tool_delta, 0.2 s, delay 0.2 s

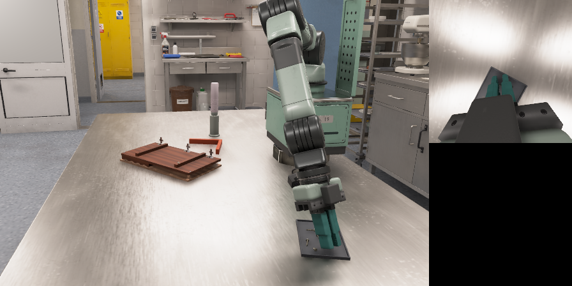R 237 415 680, 22 91 -36, -86 0 -51, 11. Camera 443, 0 29 96, 100 0 0

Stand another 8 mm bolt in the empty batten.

R500500500485500532498
